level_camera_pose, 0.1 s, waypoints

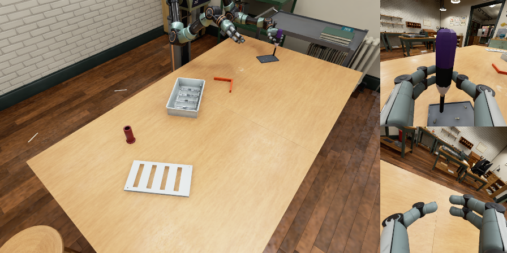R 265 514 1095, 61 36 -70, -52 -49 -70, 20, tips 0 -19 129, 12 18 131, -12 18 131. L 635 725 1571, 10 11 -99, -100 0 -10, 24, tips 0 21 145, 12 -20 146, -12 -20 146. Base. Camera 877, -1 72 69, 100 1 0
R566628524561536430448451430020t500500500i500500500m500500500 L659681643510511401400500490024t500500500i500500500m500500500 B500500500

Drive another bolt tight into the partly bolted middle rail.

R566628524561536430448451430019t500501500 L659681638499513401400500501010t500477490i500520492m500517494
